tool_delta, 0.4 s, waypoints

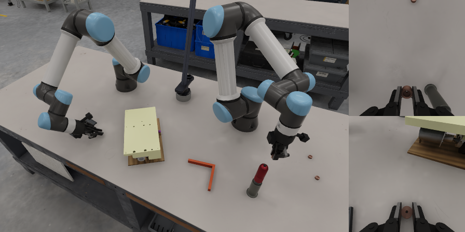R -443 885 807, 60 70 38, 54 0 -84, 18. L 404 751 546, 1 100 -2, -1 -2 -100, 18. Camera 911, -2 69 72, 100 2 0

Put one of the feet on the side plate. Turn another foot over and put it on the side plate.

R500500500500500500494 L359427450501499530494
